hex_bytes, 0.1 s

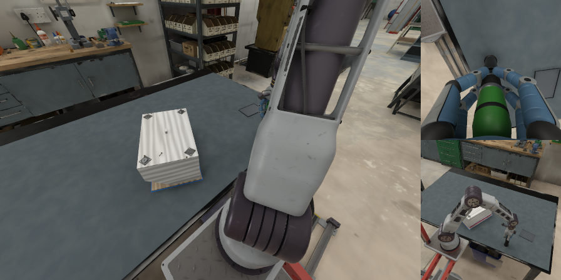R 279 423 580, 0 100 1, -44 -1 90, 4, tips 19 -10 145, 18 11 145, -18 12 145, -18 -12 145. Base. Camera 566, 0 72 70, 100 0 0

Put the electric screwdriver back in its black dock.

800800800800800800F138047E87FB80080F80180081E7FC8007F1801800800800
